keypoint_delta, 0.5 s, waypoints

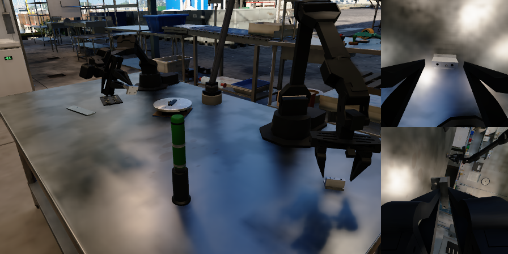R -225 249 947, 74 28 -61, 37 -93 3, 9. L 360 396 590, 0 100 0, -96 0 27, 62. Camera 438, -1 40 92, 100 3 0

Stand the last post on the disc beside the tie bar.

R500500500503491500497509500 L500523501500499500500499500
